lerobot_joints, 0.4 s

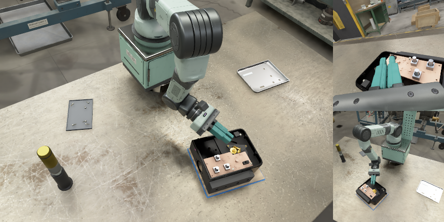R joints 20 66 3 136 144 92 -10, 460 -31 128, 92 33 -23, 32 -94 -8, 6. Camera 662 -489 829, -46 40 -80, 57 82 8
{"j1.pos": 19.8, "j2.pos": 65.8, "j3.pos": 3.4, "j4.pos": 135.5, "j5.pos": 144.2, "j6.pos": 91.6, "j7.pos": -10.2, "grip.pos": 6}

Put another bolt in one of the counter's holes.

{"j1.pos": 17.7, "j2.pos": 71.3, "j3.pos": 3.9, "j4.pos": 132.7, "j5.pos": 144.3, "j6.pos": 96.8, "j7.pos": -16.4, "grip.pos": 0}
